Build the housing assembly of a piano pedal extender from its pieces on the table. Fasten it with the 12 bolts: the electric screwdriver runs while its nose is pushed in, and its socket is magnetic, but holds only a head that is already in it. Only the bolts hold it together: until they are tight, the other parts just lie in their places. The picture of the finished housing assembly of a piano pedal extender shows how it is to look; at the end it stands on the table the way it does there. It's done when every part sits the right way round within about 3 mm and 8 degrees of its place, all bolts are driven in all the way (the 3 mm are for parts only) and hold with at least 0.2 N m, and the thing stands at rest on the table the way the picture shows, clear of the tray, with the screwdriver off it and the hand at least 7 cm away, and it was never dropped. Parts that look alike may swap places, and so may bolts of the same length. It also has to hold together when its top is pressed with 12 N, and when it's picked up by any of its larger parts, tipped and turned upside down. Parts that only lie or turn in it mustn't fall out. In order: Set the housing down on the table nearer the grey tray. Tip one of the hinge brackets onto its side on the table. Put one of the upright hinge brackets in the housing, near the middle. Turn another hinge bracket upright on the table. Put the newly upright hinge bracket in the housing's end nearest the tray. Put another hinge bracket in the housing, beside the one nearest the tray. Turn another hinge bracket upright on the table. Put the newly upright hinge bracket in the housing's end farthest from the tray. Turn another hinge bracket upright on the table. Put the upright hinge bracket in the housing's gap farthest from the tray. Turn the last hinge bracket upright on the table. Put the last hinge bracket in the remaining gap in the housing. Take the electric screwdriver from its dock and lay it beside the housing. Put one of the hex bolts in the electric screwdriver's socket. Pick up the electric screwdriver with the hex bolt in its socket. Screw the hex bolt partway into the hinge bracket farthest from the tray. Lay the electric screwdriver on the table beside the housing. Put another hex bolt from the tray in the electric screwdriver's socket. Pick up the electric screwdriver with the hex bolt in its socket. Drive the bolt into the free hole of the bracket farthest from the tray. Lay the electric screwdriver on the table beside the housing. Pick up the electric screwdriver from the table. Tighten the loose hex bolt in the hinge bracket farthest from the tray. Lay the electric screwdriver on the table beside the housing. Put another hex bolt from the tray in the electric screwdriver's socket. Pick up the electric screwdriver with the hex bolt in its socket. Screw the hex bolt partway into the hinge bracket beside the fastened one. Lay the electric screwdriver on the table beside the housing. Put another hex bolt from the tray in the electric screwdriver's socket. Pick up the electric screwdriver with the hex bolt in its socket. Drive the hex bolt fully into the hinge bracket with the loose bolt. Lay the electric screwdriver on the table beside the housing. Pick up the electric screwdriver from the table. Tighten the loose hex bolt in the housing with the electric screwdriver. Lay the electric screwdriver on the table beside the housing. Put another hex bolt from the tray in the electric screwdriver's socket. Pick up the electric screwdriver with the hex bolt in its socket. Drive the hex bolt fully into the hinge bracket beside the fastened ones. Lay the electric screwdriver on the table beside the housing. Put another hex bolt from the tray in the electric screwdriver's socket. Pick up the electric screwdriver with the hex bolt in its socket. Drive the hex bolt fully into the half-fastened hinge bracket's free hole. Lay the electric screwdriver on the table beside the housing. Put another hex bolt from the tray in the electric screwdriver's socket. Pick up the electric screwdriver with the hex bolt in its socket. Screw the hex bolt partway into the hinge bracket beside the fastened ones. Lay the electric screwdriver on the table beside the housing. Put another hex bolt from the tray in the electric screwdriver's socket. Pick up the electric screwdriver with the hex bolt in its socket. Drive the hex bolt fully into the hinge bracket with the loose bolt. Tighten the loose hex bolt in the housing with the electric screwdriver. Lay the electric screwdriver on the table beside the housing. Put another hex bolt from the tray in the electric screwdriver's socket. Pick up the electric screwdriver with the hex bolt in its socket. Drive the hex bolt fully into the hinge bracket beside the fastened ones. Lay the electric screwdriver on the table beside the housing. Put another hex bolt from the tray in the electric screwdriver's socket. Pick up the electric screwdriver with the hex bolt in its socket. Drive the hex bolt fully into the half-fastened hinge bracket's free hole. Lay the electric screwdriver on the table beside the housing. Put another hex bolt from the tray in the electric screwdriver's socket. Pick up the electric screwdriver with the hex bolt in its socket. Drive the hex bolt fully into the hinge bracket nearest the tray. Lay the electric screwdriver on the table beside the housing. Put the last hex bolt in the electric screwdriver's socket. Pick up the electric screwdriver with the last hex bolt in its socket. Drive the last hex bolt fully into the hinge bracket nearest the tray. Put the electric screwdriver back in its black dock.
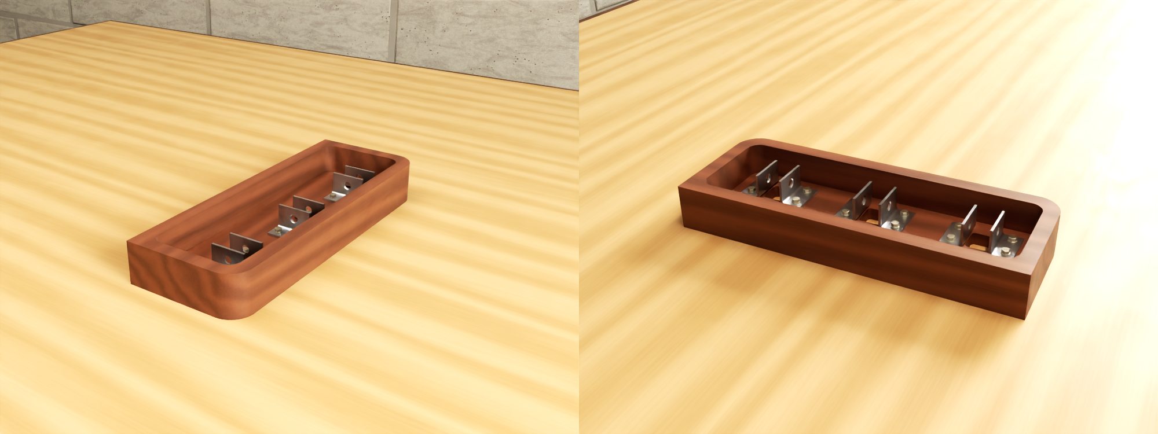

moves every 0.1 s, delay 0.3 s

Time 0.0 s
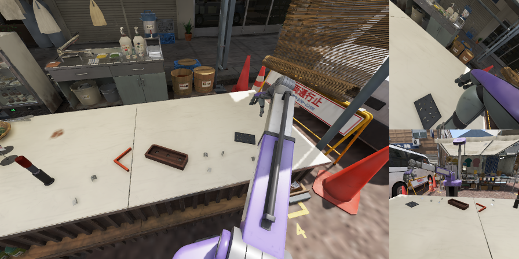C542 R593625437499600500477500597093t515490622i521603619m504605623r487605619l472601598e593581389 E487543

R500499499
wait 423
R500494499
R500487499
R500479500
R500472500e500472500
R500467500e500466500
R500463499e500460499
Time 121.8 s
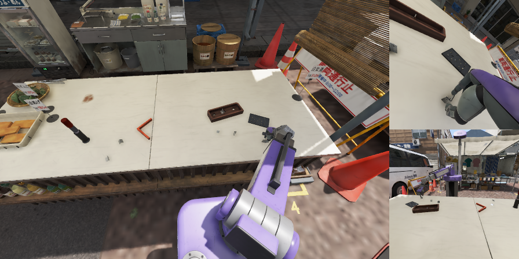C555 R621710385497600492524508597008t515529622i515567623m506536587r491532578l482532570e605650341 E495554

hold
hold
hold
hold
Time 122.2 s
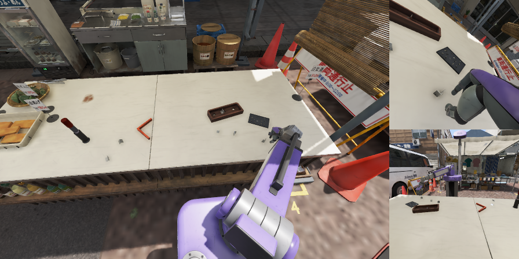C555 R627706382497600492524508597008t515528622i515567623m506536587r491532578l482532570e609647339 E495554

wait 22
R499500500500503499500t501503500i501496499
R498499500499509497500t501502500
R496499501498517494500t502512496i502486497m500499498r500499497l501500499
R495498501497524492500t503523491i504477493m500498496r500499496l501499496
R494498502496529490500t504531484i506469487m500498496r500499496l502499496
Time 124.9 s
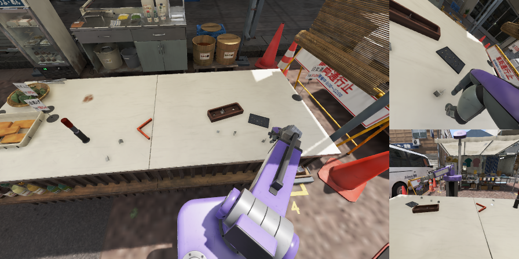C555 R627706382498600492526508596006t515530622i516565622m506536587r491532578l482532570e609647339 E495554

R494497503495533489500t503522488i504477489m501498496r500499496l502499496
R495497504494534488500t499491505i498511503m500501503r500501503l500501502
R497497505492535489500t499490505i498511503m500501503r500501503l499501505
R498497505491535490500
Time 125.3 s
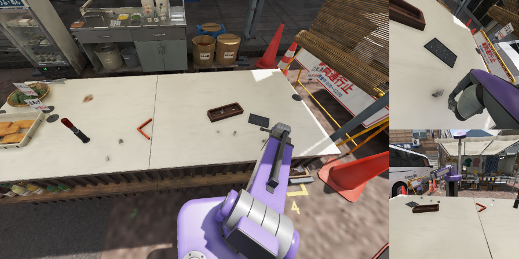C555 R625706382504599487556509583000t516543617i518551619m506535583r491531575l483531566e599647342 E495554

R498496505489536491500m500501502r500500501l500501502
R498497504488535492500l500500501
R498497504488535494500
R498498504487534496500l500500501
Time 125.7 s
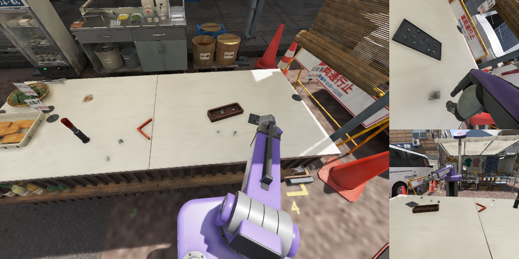C555 R624705383508596474587506549000t515534622i516562622m506536586r491532578l482532570e588647355 E495554

R499497504487535497500
R499497504487534499500
R498497503488531500500
R498499502489526502500
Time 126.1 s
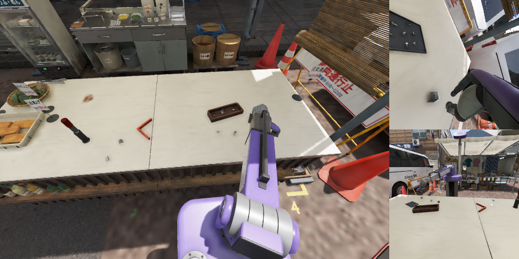C555 R623704383499590457600503505001t515533622i516562622m506536587r491531578l482532570e587650374 E495554

R498502501492519502500
R498503501495512502500
R499502500497506501500
hold
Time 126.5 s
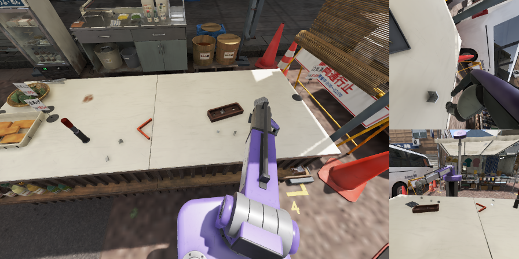C555 R622703384482584448595501468002t515533622i516562622m506536587r491531578l482532570e594652392 E495554

R500500499
hold
hold
hold
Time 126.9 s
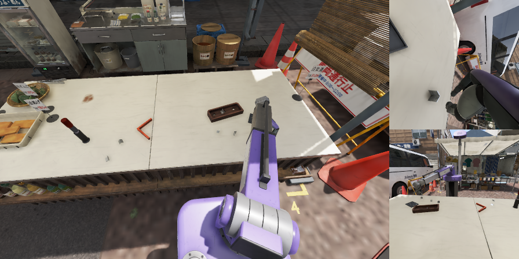C555 R621704384477582447592501460002t515533622i516562622m506536587r491531578l482532570e597655396 E495554

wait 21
R501501501
R503506503
R505512506
R506516508
R505516508501499500500
R503515505
R501513501
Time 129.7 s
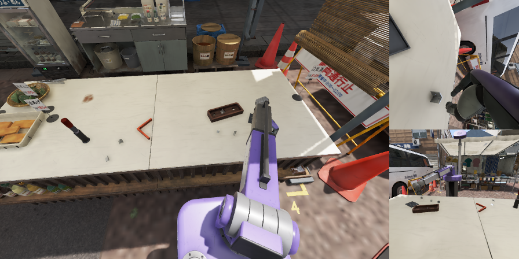C555 R622707386477581447592501460002t515533622i516562622m506536587r491531578l482532570e598657398 E495554

R500511500500500500500
R500509499
R500506500
R500503499t500503500i500498500
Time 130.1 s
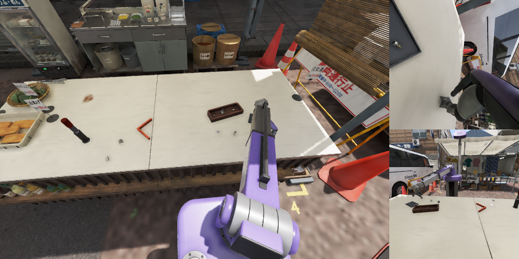C555 R623713388477582447592501461002t515533622i516562622m506536587r491531578l482532570e599662400 E495554

Rt500504499i500497500
Rt501508497i501492498m500499497r500499497l501500498
Rt501511496i502489497m500498496r500499496l502499496
Rt501507498i501493498m500498496r500499496
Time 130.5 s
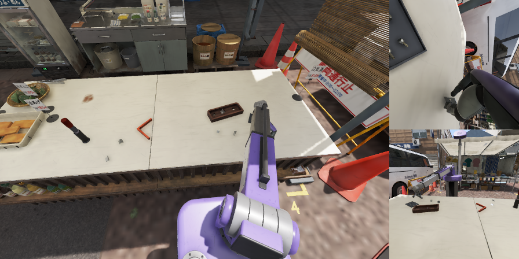C555 R623716388477582447592501461001t515533622i516562622m506536587r491531578l482532570e599665400 E495554

Rt500506499i501495499m500498496r500499496l502499496
Rt500505498m500498496r500499496l502500496
Rt500507498i501494498m500498496r500499496l501499496
Rt500509497i501492497m501499496r500499496l501499496
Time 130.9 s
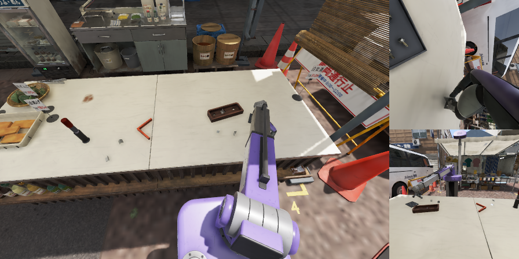C555 R623716388477582447592501461000t516541620i517554620m506535584r492531575l483531567e599665400 E495554

Rm501499496r500499496l500499496
Rm501499496r500499496
Rm500499496r500499496
Rm500499496r500499496l501501498
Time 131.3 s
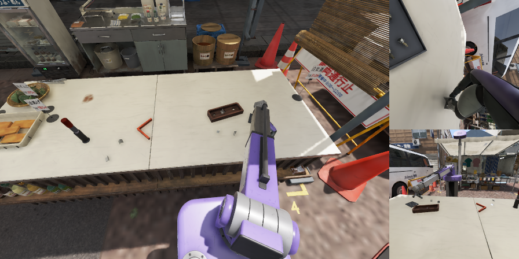C555 R623716388477582447592501461000t516541620i517554620m506534581r492529571l484530562e599665400 E495554

Rm500499496r500500496
Rm500499496
Rm500499496l500501499
Rm500499496r500500497
Rm500499496
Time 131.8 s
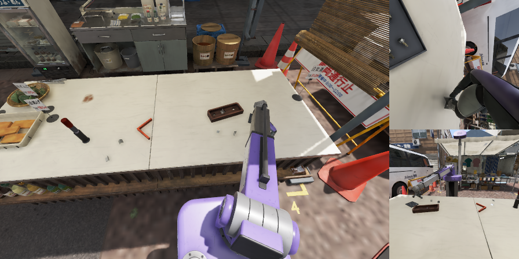C555 R623716388477582447592501461000t515542620i517554620m507533576r492528566l484530557e599665400 E495554

R500497500m500500496r500501498
R500495499503500499500
R499493498509500496500
R499492496515500494500
R498492496518500492500
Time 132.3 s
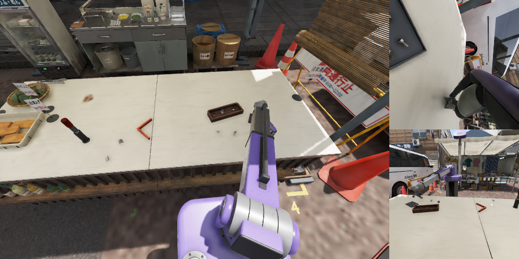C555 R623715388477582447592501461000t515542620i517554620m507532570r492529564l483531556e599664400 E495554

R499494496519500492500
R498495496519500492500
R499496496519500492500
R499497496519500492500
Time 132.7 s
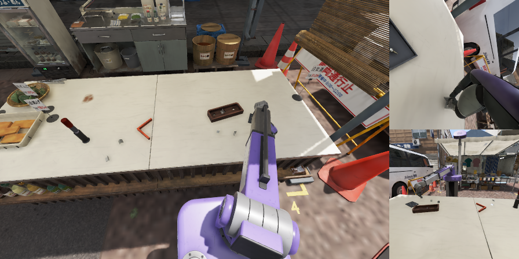C555 R623713388484592464592501461000t515542620i517554620m507533570r492529564l483531556e596659392 E495554

R499498496519500492500
R498498496519500492500
R498498496518500492500
R498499496518500493500
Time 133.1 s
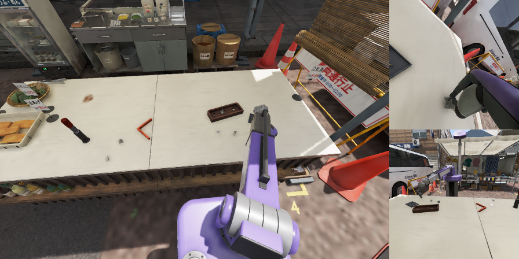C555 R623713387494599487592501461000t515542620i517554620m507533570r492529564l483531556e591655380 E495554

R499500496519500493500
R499501495519500492500
R499501495519500492500
R498502496518500492500
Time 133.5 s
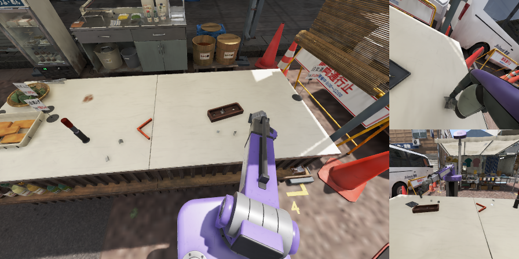C555 R623712387504599511592501461000t515542620i517554620m507533570r492529564l483531556e586655368 E495554

R498502496518500492500
R498504496519500492500
R499504496519500492500
R499505497519500493500
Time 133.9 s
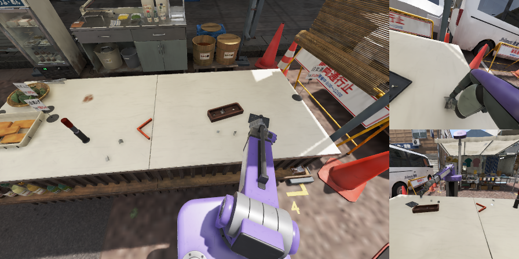C555 R623713387514593534592501461000t515542620i517554620m507533570r492529564l483531556e581657356 E495554

R499506497519500492500
R499507497519500492500
R499507497515500494500
R499505499509500497500
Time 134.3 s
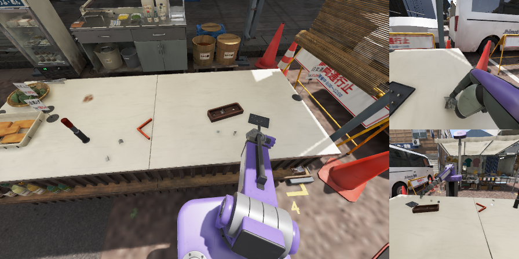C555 R623714386523580556592501461000t515542620i517554620m507533570r492529564l483531556e577664346 E495554

R500503499
R500503500
Rt501504499i501495499
R500501500t500501500i500499500r500500499
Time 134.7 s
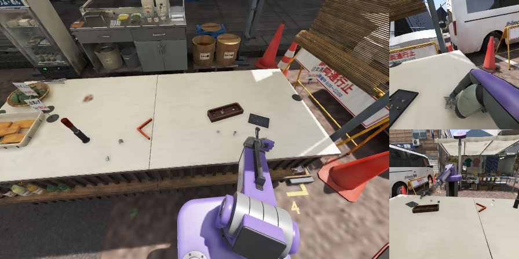C555 R623716386529567569592501461000t515542620i517554620m507533570r492529564l483531556e575671340 E495554

Rt500499500i500501500r500501500
Rr499500500
Rt500499500i500501500r499500500
Rt500499500i500501500r500500499
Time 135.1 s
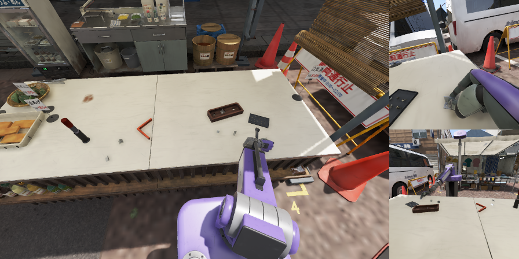C555 R623717386529567569592501461000t515542621i517555621m507533570r492529564l483531556e575672340 E495554

Rt500497500i500502500r500500499
hold
Rt500496500i499502500m500500504r500500502l500500502
Rt500496501i499503501m500501510r500499506l500500508
Rt500496501i499503501m500502511r499501510l500499508
